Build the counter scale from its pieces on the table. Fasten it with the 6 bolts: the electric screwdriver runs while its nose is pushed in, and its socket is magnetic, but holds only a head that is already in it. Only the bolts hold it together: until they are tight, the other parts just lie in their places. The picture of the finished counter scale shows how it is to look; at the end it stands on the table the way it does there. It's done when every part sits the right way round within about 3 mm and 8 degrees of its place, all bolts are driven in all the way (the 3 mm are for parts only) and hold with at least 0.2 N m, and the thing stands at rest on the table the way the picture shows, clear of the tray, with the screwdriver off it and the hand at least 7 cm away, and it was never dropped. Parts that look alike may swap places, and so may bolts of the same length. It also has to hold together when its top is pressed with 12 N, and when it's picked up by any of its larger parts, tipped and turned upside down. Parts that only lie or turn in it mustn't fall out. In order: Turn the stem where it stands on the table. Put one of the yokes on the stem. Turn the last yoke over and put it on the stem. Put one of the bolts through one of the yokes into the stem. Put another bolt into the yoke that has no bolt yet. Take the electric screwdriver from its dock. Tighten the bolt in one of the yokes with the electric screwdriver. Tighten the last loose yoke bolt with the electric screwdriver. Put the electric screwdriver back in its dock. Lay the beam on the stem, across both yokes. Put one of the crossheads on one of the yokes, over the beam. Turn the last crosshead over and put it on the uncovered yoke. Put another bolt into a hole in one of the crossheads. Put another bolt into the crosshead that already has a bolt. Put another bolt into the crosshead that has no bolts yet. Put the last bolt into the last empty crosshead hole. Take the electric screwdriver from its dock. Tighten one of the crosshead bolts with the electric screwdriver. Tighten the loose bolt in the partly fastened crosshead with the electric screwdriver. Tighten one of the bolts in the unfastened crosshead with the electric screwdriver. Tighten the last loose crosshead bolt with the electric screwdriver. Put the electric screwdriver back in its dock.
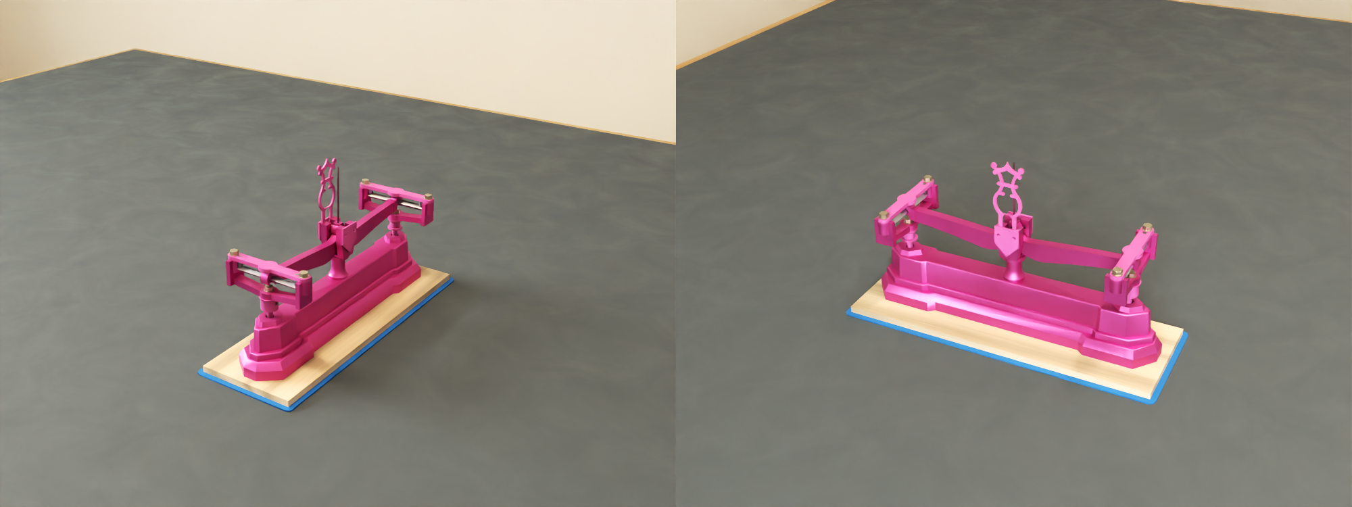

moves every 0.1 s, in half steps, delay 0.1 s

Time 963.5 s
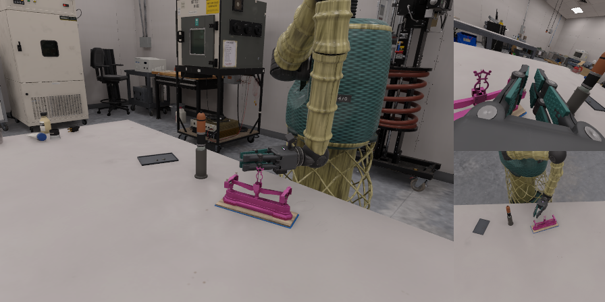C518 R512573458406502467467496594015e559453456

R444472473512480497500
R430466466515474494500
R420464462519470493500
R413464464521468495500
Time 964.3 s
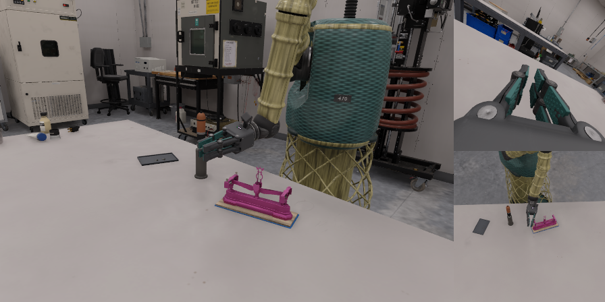C518 R479560444429524433429477567015e540426472

R426484502533456492500
R434492515533458492500
R439500528533458492496
R444508541533456494500
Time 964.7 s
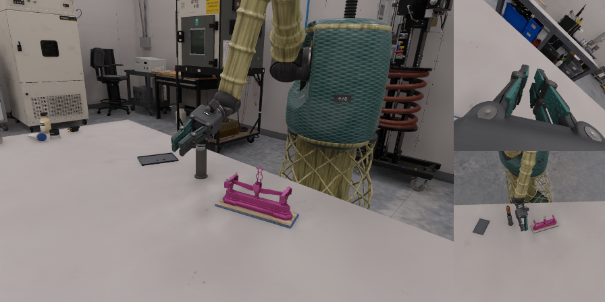C518 R464557445455545423411469534015e522415487

R450514554533456494500
R455522565533456494500
R458528577532456494500
R460530585530458497500
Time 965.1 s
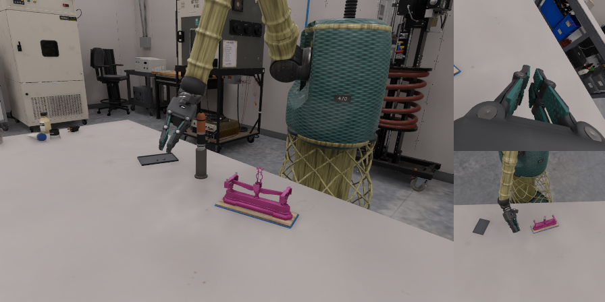C518 R453561458483565426405469494011e502411504

R463532590528460497500
R469534590526464497500e458516515
R471534590526466497500
R475536589524468498500
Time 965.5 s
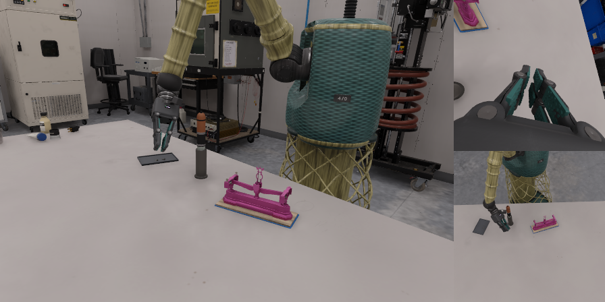C518 R445569478504579439411475461011e491414509

R475538589523468500500
R477540588521470501500
R479540588521472501500
R479538590521472501500
